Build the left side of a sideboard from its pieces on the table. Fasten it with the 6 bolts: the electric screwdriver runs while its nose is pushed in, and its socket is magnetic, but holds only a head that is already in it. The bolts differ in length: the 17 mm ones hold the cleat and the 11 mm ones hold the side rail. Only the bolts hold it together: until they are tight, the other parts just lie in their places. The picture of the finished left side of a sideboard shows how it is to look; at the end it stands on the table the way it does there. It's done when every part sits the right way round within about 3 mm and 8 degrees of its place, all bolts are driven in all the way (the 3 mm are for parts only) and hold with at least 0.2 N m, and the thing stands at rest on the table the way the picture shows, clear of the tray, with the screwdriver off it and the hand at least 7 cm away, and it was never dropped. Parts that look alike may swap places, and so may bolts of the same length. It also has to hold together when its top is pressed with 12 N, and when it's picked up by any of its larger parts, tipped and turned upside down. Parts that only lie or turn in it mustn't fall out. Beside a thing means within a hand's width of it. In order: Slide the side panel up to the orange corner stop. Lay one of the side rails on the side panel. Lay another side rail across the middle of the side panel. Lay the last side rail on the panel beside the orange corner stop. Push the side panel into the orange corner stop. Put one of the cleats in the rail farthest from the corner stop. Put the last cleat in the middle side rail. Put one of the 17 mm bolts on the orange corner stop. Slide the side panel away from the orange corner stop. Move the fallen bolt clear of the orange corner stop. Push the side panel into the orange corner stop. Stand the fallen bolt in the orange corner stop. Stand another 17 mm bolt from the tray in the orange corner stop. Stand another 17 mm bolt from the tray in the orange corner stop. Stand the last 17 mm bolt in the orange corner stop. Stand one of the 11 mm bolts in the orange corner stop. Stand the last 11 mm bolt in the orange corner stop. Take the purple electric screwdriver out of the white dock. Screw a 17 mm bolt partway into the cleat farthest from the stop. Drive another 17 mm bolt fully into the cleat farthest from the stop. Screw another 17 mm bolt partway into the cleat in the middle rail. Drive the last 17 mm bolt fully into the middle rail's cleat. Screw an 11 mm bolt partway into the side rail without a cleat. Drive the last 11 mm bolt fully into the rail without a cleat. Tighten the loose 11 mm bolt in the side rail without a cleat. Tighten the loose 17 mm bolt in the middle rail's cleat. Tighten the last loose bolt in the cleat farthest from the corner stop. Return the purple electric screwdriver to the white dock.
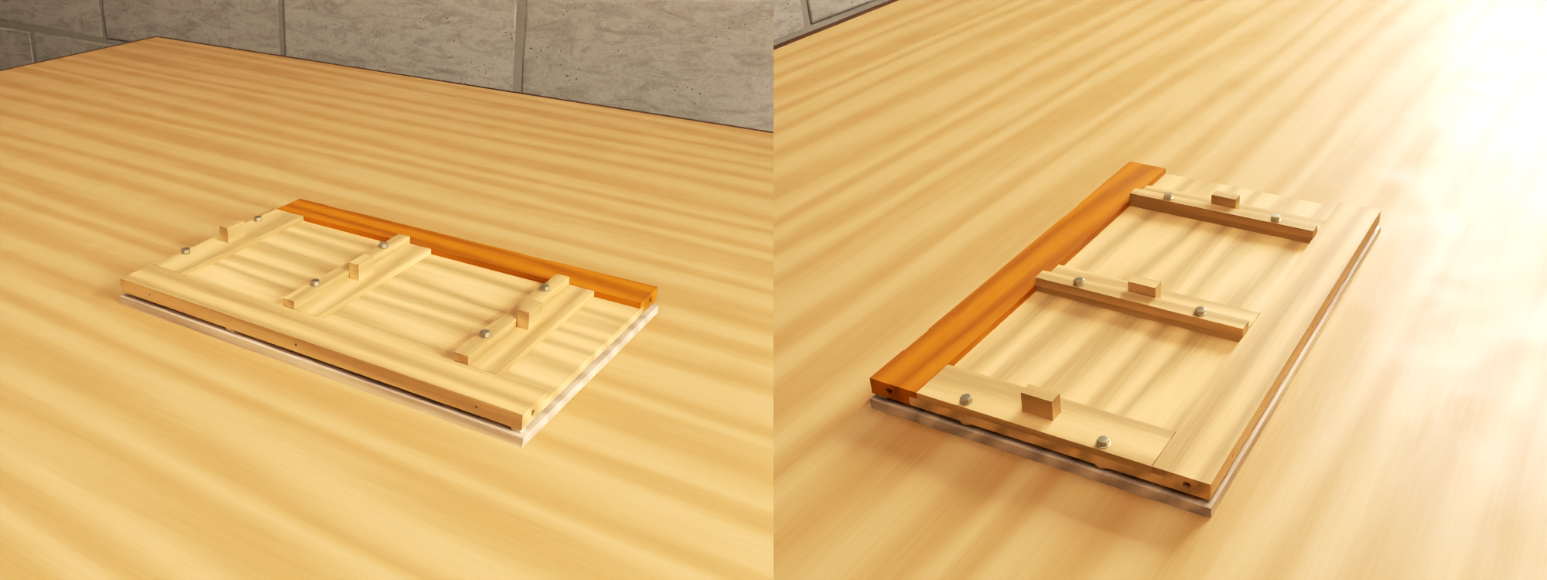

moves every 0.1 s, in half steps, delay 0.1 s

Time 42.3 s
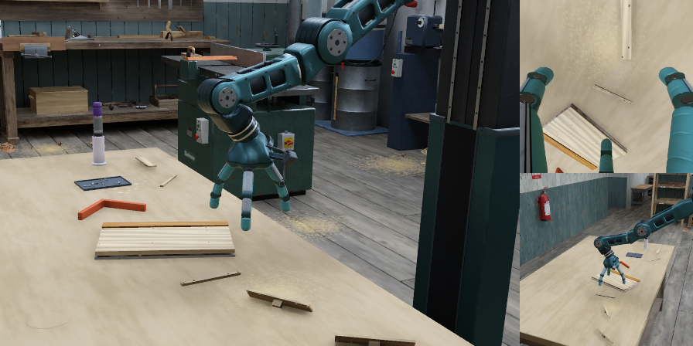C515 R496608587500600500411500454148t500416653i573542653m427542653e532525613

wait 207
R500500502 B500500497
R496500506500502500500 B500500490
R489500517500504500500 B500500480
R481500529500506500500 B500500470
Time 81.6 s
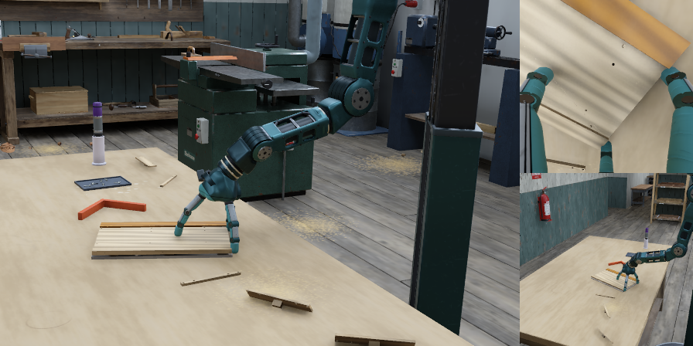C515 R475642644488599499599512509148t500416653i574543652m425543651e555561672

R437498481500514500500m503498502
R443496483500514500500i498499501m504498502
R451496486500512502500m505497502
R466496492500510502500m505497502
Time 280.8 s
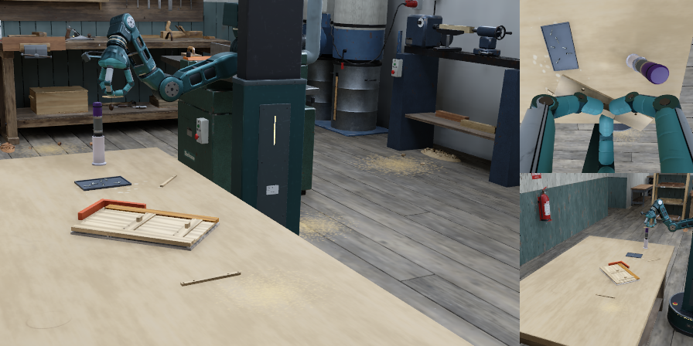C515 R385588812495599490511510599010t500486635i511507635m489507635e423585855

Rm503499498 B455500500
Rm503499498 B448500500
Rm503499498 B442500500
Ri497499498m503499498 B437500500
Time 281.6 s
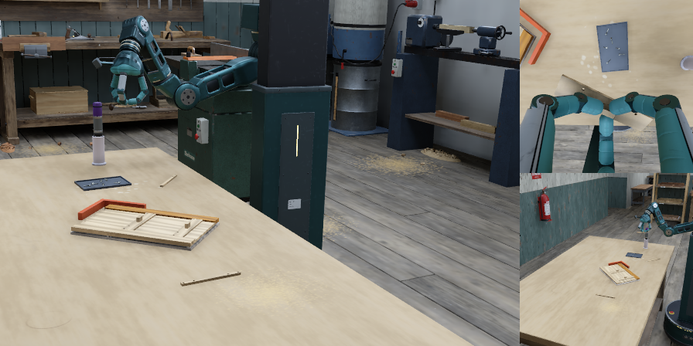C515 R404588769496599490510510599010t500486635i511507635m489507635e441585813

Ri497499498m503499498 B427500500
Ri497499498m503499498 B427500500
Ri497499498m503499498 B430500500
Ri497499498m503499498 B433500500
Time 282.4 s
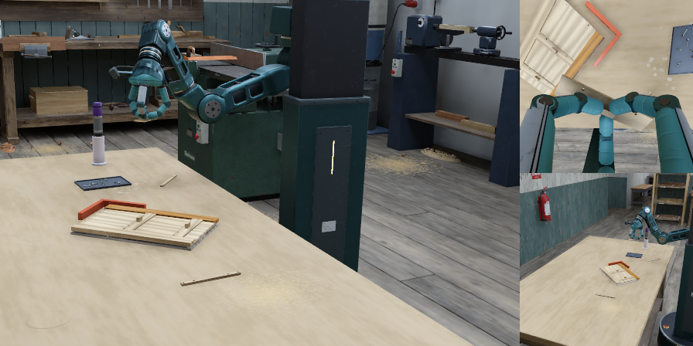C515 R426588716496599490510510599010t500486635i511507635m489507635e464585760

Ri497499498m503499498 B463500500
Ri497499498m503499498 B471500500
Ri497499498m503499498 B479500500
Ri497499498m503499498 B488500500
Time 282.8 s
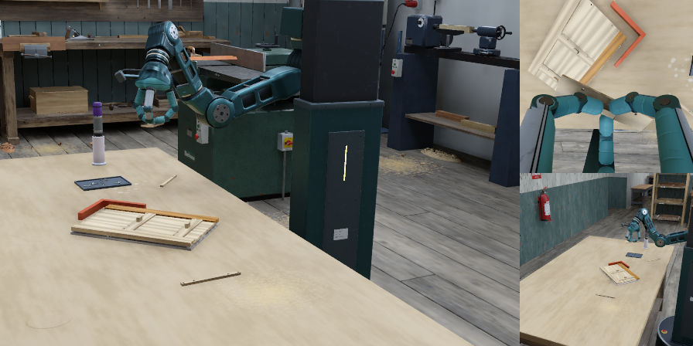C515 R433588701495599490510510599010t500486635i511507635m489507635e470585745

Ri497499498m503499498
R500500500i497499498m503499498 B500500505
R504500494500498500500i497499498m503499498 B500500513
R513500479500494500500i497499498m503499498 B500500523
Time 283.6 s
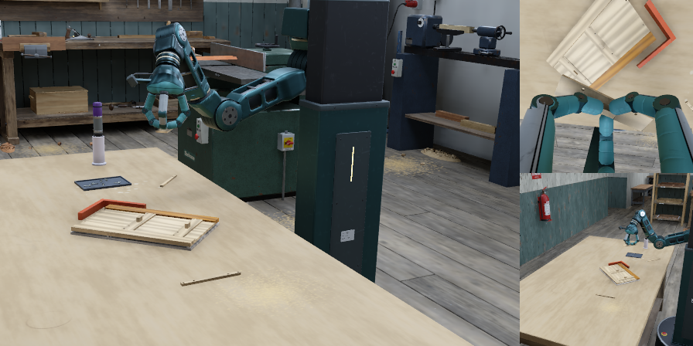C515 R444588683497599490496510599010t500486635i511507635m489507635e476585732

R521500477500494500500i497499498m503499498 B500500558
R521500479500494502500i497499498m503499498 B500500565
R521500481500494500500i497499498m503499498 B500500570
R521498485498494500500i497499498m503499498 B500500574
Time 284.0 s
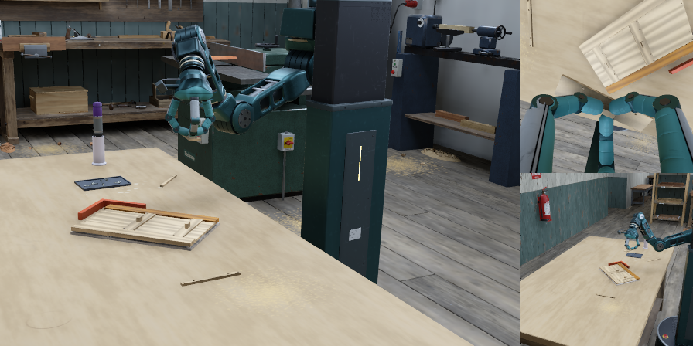C515 R464588663499599490476510597010t500486635i511507635m489507635e485584718

R517500489498494500500i497499498m503499498 B500500577
R516500491500496500500t500500501i497499499m503499499 B500500581
R516500493i497499499m503499499 B500500584
R514498493500498500500i497499498m503499498 B500500586
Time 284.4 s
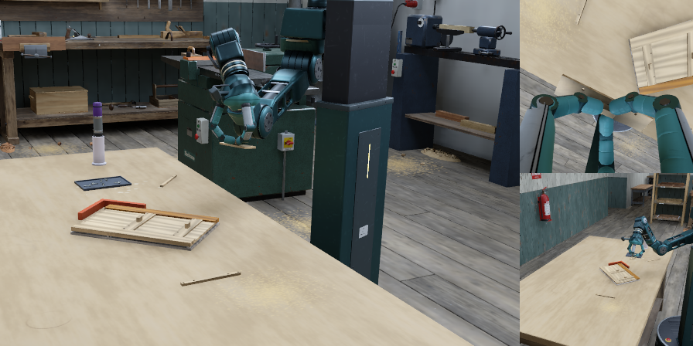C515 R493588645502599489452510587010t500486635i511507635m489507635e500584704

R512500495i497499498m503499498 B500500586
R506500500500498500500i497499498m503499498 B500500587
R502500502500498500500t500500499i497499498m503499498 B500500586
Ri497499498m503499498 B500500584
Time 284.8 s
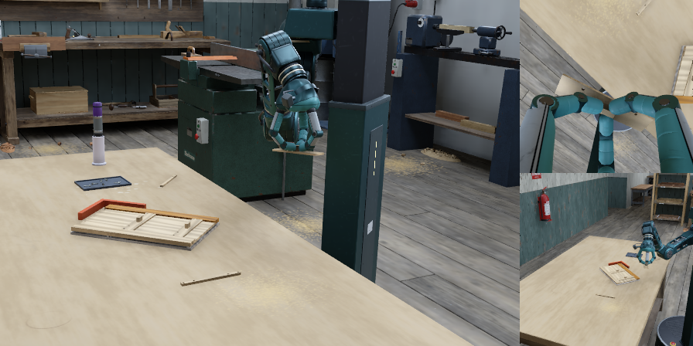C515 R528588635505599490430510571010t500486636i511507635m489507636e518584694

R496498500i497499498m503499498 B500500582
R492498500500502500500t500501500i498499499m502499499 B500500579
R488500501 B500500576
R486500501500504500500 B500500571
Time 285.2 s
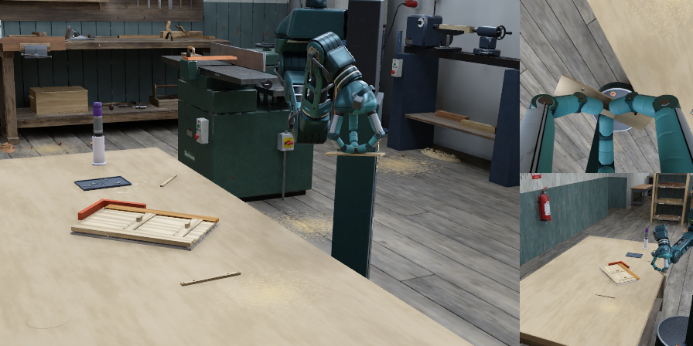C515 R559588634507599492415510552010t500486635i511507635m489507635e536583689

R482500499500504500500 B500500565
R478500497500504500500t500501499 B500500559
R476500495500506500500 B500500553
R474500495500506500500 B500500546
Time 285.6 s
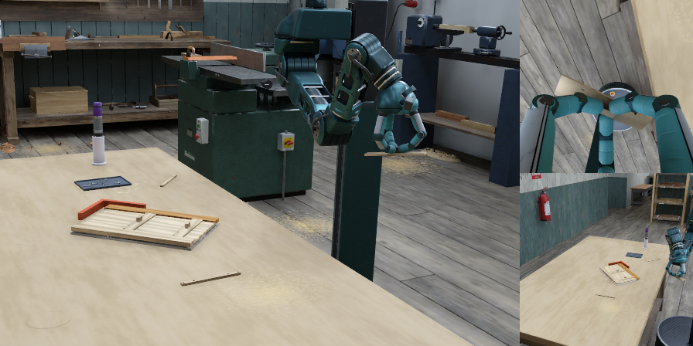C515 R581588638508599493408510537010t500486636i511507636m489507636e549584688

R472500493500506500500 B500500539
R472500491500506500500 B500500531
R470498491500508500500 B500500523
R468498492500508500500 B500500515
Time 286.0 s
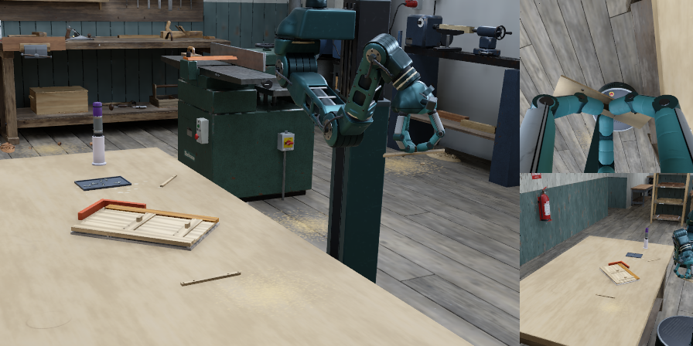C515 R590588640508599494405510530009t500487635i511506635m489506636e555584687

R467500490500508500500t500501500i497499499m503499499 B500500507
R467500490500506500500
R472500491500506500500
R482500495m503499498
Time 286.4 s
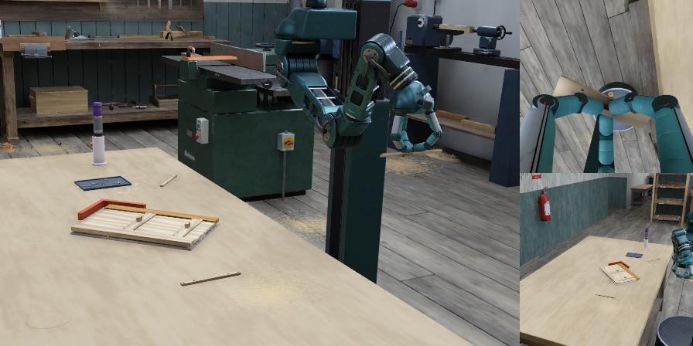C515 R587588639508599493406510533009t500487635i511506636m489506636e553585686

R490500496500502500500i497499498
hold
hold
hold
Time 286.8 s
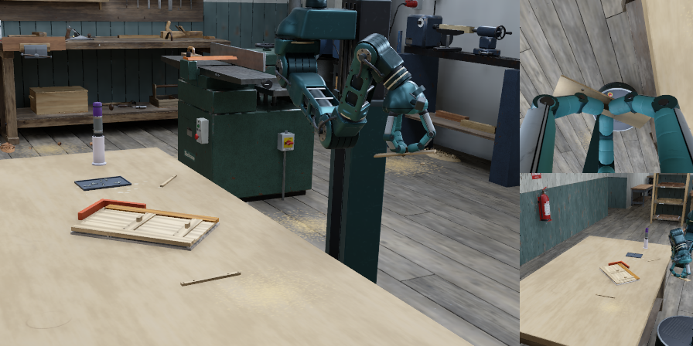C515 R584588639508599493407510535009t500487635i511506636m489506636e551585686

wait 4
R494502496500502500500
R486504491500504500500
R469510480500508500500
R448516471502512500500
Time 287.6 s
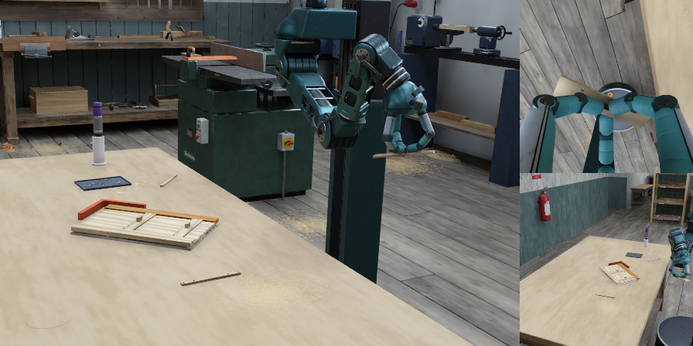C515 R583588638508599493407510536009t500487635i511506636m489506636e551585686

R428520462502518498500
R416524456502522498500
R406526457502524500500
R402526459502524500500
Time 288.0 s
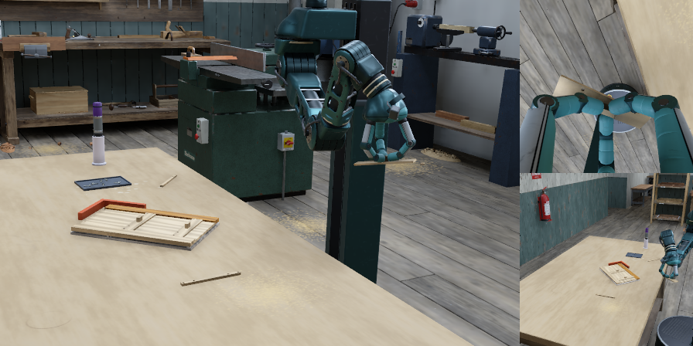C515 R570592630508599494412510547009t500487635i511506636m489506636e542587684

R400526461500522500500m503499498
R400526465500522500500i497499498m503499498
R398526471500524500500i497499498m503499498
R397526477500524500500i497499498m503499498
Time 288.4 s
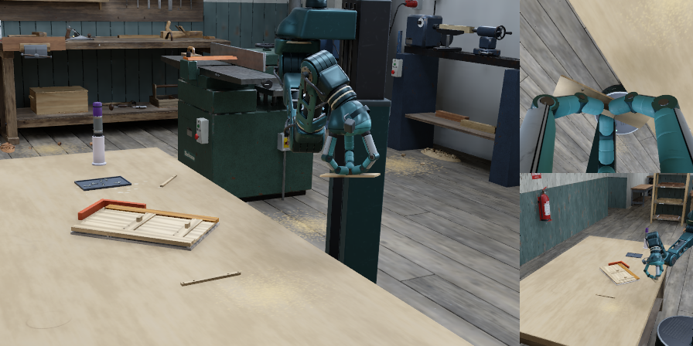C515 R549598622508600494421510561009t500487635i511506636m489506636e530588683

R397526483500522500500i497499498m503499498
R397526487502522500500i497499498m503499498
R395526491502522500500i497499498m503499498
R394526493500522500500i497499498m503499498
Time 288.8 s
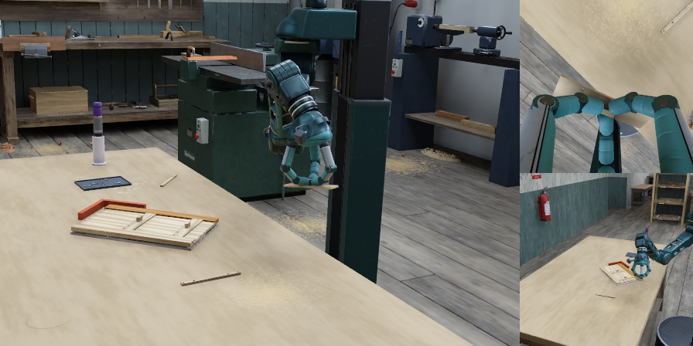C515 R527604617507600493433510573009t500487635i511506636m489506636e518589685

R394526497500522500500i497499498m503499498
R396524503502524502500i497499498m503499498
R396524509502522502500i497499498m503499498
R395526513500522500500i497499498m503499498
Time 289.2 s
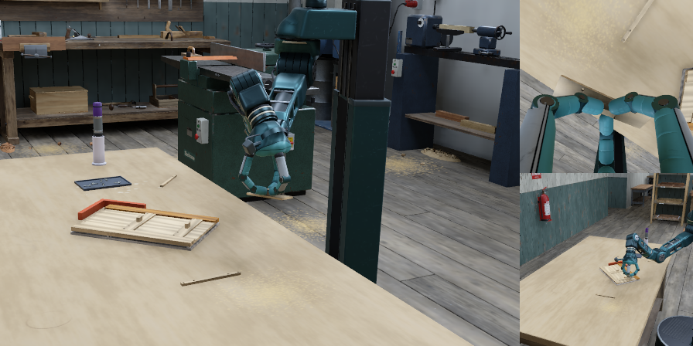C515 R505609617506600494446509584009t500487635i511506636m489506636e507590687

R395526517500522500500i497499498m503499498
R395526521502522502500i497499498m503499498
R399524525502522502500i497499498m503499498
R399526529502522502500i497499498m503499498
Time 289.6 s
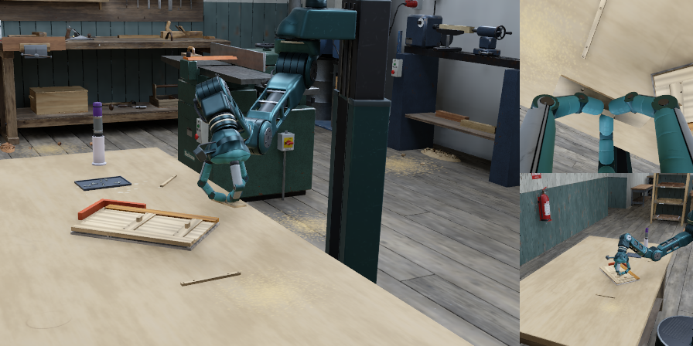C515 R483615620505600494460508591009t500487635i511506636m489506636e496591692

R400526533500522502500i497499498m503499498
R400526537500520500500i497499498m503499498
R404526541502520500500i497499498m503499498
R404526545502522502500i497499498m503499498
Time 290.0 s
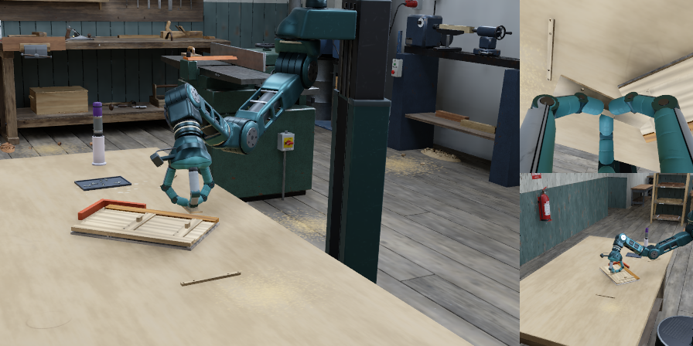C515 R462620627504600494474507596009t500487635i511506636m489506636e487592697

R406524549502522502500i497499498m503499498
R408524553502520502500i497499498m503499498
R411524554502520502500i497499498m503499498
R413526560502522500500i497499498m503499498
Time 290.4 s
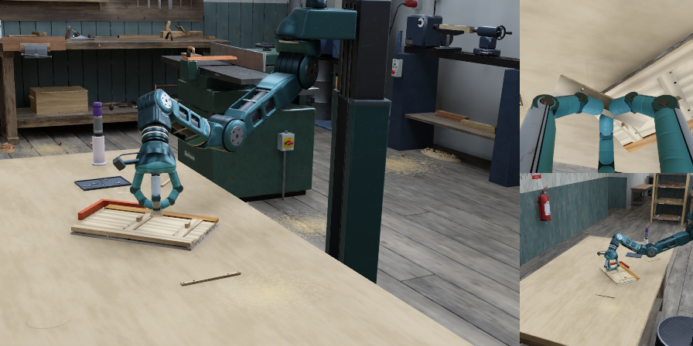C515 R442625637502600495490505599009t500487635i511506636m489506636e478593704

R415524564502522500500i497499498m503499498
R417520568502520502500i497499498m503499498
R417514570502520502500i497499498m503499498
R422508574504520502500
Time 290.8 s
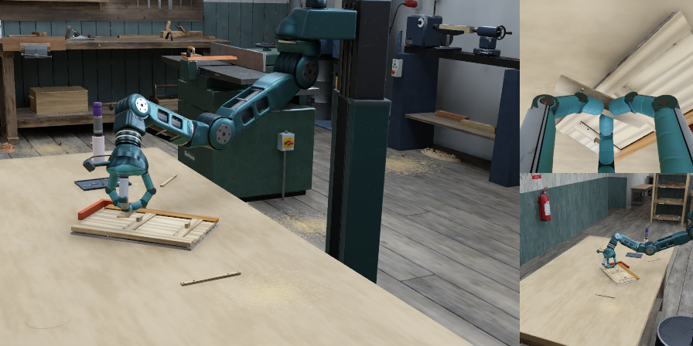C515 R424630650502600496505504600009t500487635i511506636m489506636e470593711

R426506576504520502500i496499497
R430510578502520502500i496499497m503499497
R439518571502518500500i496499498m503499498
R451528562502516500500i497499498m503499498
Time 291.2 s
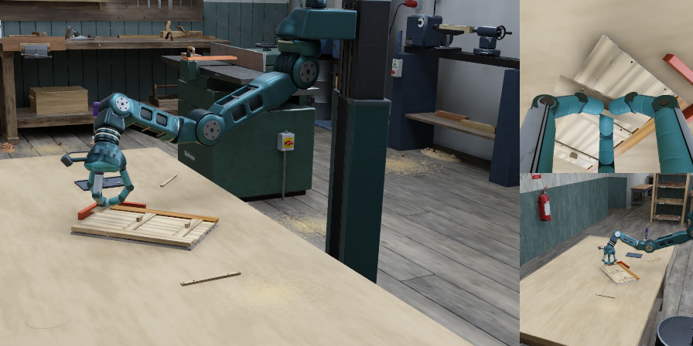C515 R408632665500600498519502598009t500487635i511506636m489506636e463592719

R466528546502512502500t500500501i497499498m504499498
R479526529i497499498m504499498
R491518512502502500500i497499498m504499498
R496508504500502500500i497499498m503499498
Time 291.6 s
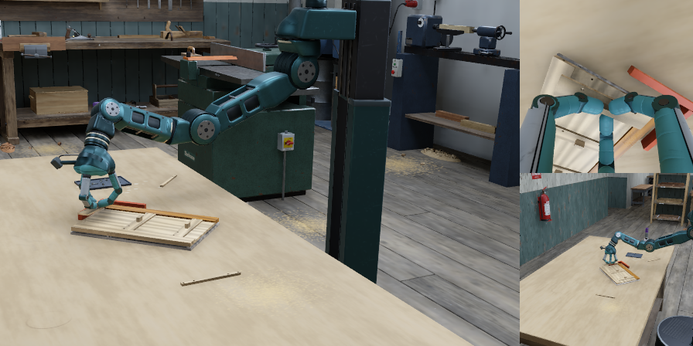C515 R400638676500600499528500596009t500487636i511506636m489506636e461593725

Rt500501499i497499498m503499498
Ri497499498m503499498
Ri497499498m503499498
Ri497499498m503499498
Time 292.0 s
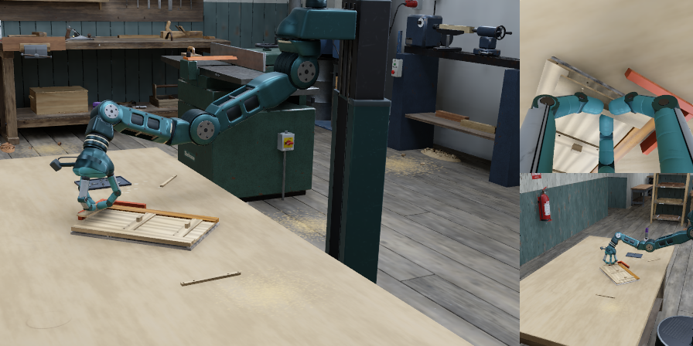C515 R399639676500600499529501596009t500487636i511506636m489506636e461593725

Ri497499498m503499498
Ri497499498m503499498
Ri497499498m503499498
Ri497499498m503499498
Ri497499498m503499498
Ri497499498m503499498
Ri497499498m503499498
Ri497499498m503499498
Ri497499498m503499498
Ri497499498m503499498
Ri497499498m503499498
Ri497499498m503499498
Ri497499498m503499498
Ri497499498m503499498
Ri497499498m503499498
Ri497499498m503499498
Ri497499498m503499498
Ri497499498m503499498
Ri497499498m503499498
Ri497499498m503499498
Ri497499498m503499498
Ri497499498m503499498
Ri497499498m503499498
Ri497499498m503499498
Ri497499498m503499498
Ri497499498m503499498
Ri497499498m503499498
Ri497499498m503499498
Ri497499498m503499498
Ri497500498m503499498
Ri497500498m503499498
Ri497500498m503499498
R500504500502500498500i497499498m503499498
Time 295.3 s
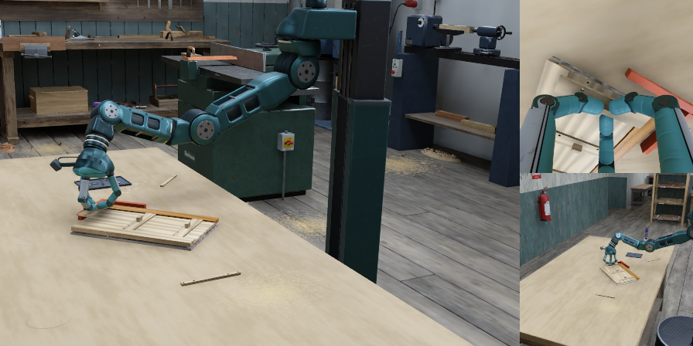C515 R399639676500600499529500596009t500487636i511506635m489506636e461593725

R502508500i497500498m503499498
R502510498504500498500i497500498m503499498
R500514500i497500499m503499498
R500510500502500498500i497500499m503499498
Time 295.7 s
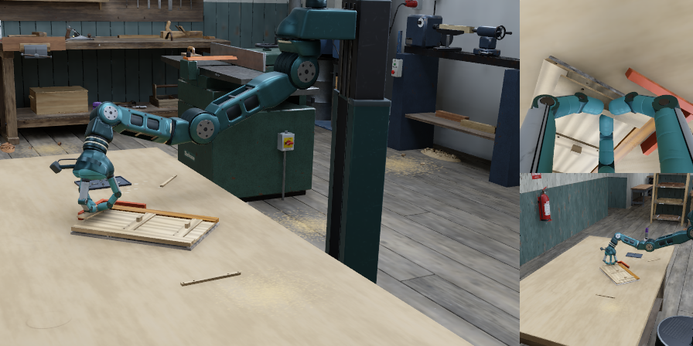C515 R400641676502600501529498596009t500487636i511506635m489506636e460592725

R500510502i497500499m503499498
R500504502i497499498m503499498
R502504504i497500498m503499498
R502502504i497500498m503499498
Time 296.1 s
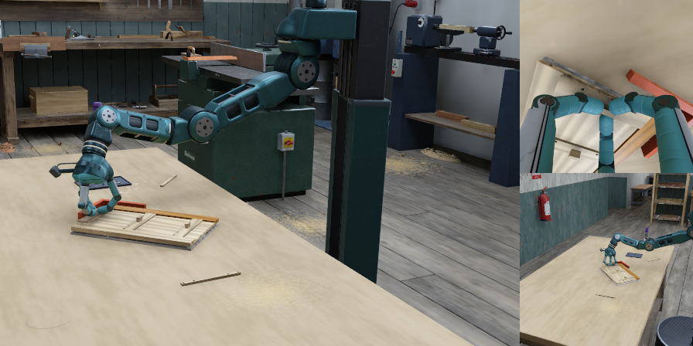C515 R399642677503600502529497596009t500487636i511506636m489506636e460591725

R502502504i497500498m503499498
R500502502i497500499m503499498
R500506502504500498500t500501499i497500499m503499498
R500506502506500498500i497500499m503500498
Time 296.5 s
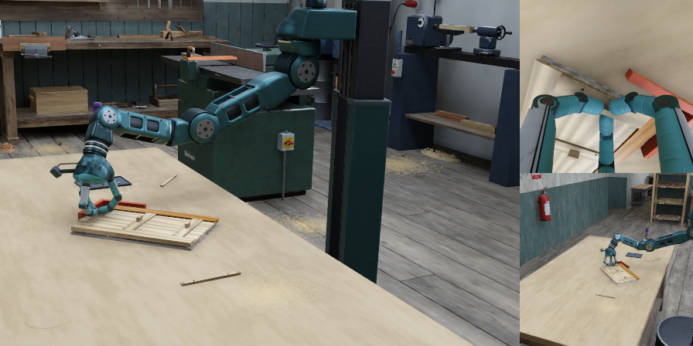C515 R400643677503600502529497596009t500487636i511506635m489506635e460593725

R502504502506500498500i497500498m503500498
R502504500506500498500i497499498m503500498
R504502500t500501499m502499499
Ri497498499
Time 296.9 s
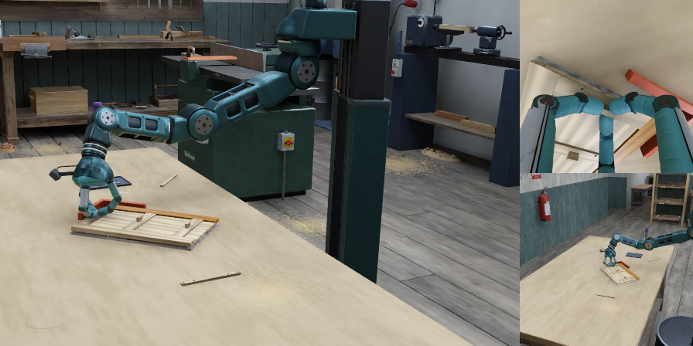C515 R400644677504600506529493596009t500487635i511507635m489506635e459589723

R504502498
R502502498
R500502500
R498502500t500501500
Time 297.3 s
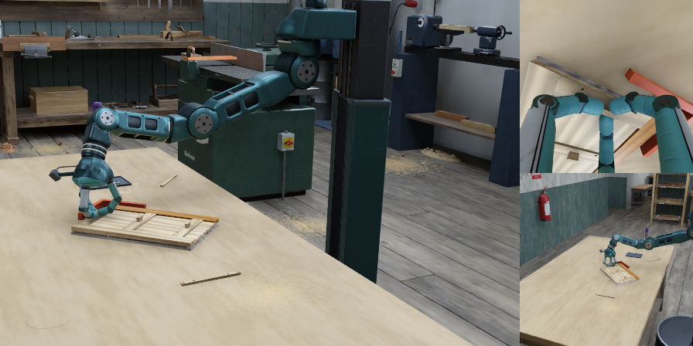C515 R400644677504600507529492596008t500487635i511507636m490506635e459589723

R496502502
R494502502m502499499
Ri497498498
R498502500
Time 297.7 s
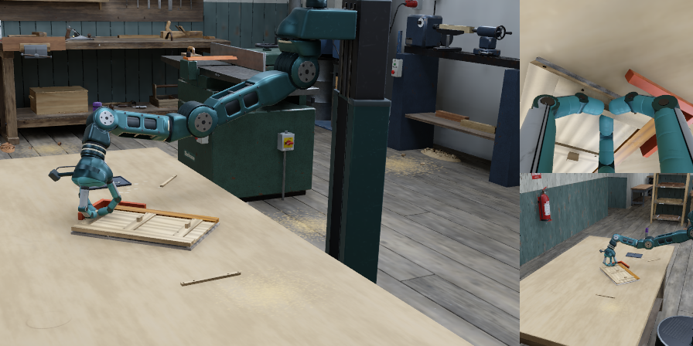C515 R400644677505600507528492596008t500488635i511506636m489506635e459587723

R500500500t500501500
R502500498m503498499
R504500498
hold
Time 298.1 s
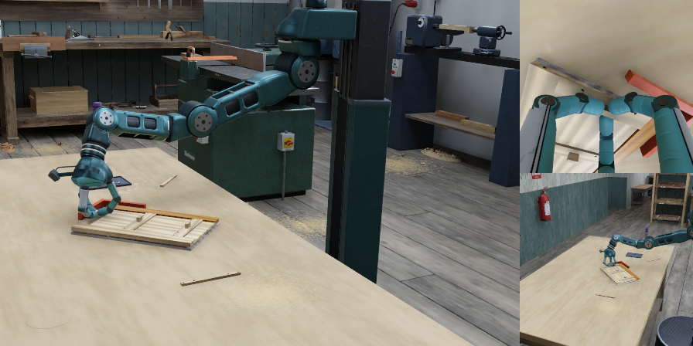C515 R399644677504600507529492596008t500488635i511506636m489506635e459588723

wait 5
R502502500i499499499m501499499
Rt500499500i500500501m499500500
Ri501501500
Rt500498500i502501500m498501500
Rt500497500m497502500
